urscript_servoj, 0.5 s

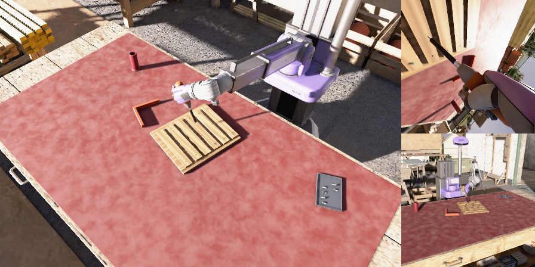R joints 2 104 207 -56 -97 -25, 681 -208 169, -60 -72 -34, 77 -41 -48, 0, tips 36 65 102, 19 31 73, 6 29 74, -8 26 69, -20 27 69. Torso joints 400. Base. Camera 1391 502 1092, -48 -41 -77, -64 77 0
servoj([0.0416, 1.8121, 0.207, -0.9750, -1.6868, -0.4328])
rq_move(255)
set_thumb([0.036, 0.065, 0.102])
set_index([0.019, 0.031, 0.073])
set_middle([0.006, 0.029, 0.074])
set_ring([-0.008, 0.026, 0.069])
set_little([-0.020, 0.027, 0.069])
set_torso([0.400])
set_base([0.000, 0.000, 0.0000])

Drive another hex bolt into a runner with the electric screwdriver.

servoj([0.0542, 1.7958, 0.204, -1.0089, -1.7026, -0.3385])
set_thumb([0.034, 0.070, 0.099])
set_index([0.020, 0.030, 0.061])
set_middle([0.006, 0.030, 0.072])
set_ring([-0.009, 0.029, 0.052])
set_little([-0.018, 0.027, 0.052])
